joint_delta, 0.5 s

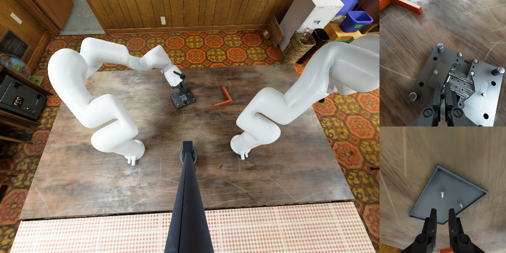R joints -42 29 -23 108 28 63 -152, 330 -739 60, 11 33 -94, -95 32 0, 18. L joints -30 54 61 110 -5 54 -106, 456 20 65, -47 -51 -72, -73 68 0, 6. Camera -104 -3 782, 36 -2 -93, -5 -100 0

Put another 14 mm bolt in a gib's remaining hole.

R514507485498510500495500 L500500500500500500500494
